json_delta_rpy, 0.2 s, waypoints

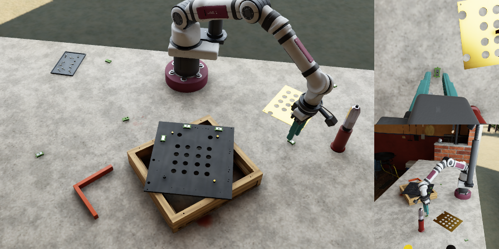R 280 402 44, -8 -9 -99, -72 69 0, 24. Camera 1135 170 966, -67 -10 -73, -15 99 0

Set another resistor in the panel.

{"arm": {"position": {"x": 0.9, "y": 0.0, "z": -16.0}, "rotation": {"roll": 0.6, "pitch": -0.1, "yaw": -0.1}}}
